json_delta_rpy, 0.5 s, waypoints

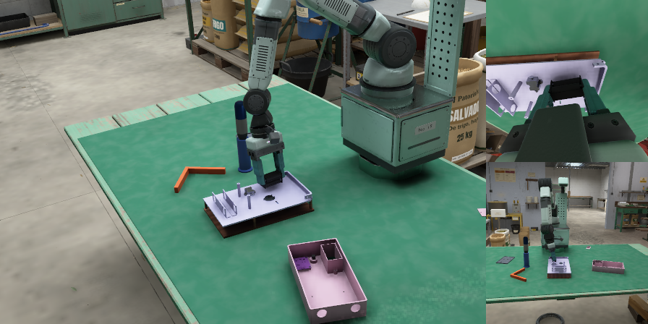R 404 -40 74, 0 21 -98, -100 -5 -1, 57. Camera 1069 1182 854, -38 -80 -46, -88 46 -8

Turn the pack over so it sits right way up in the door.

{"arm": {"position": {"x": 1.0, "y": 0.4, "z": -8.0}, "rotation": {"roll": 0.0, "pitch": 0.0, "yaw": -7.7}, "grip": 0.50}}
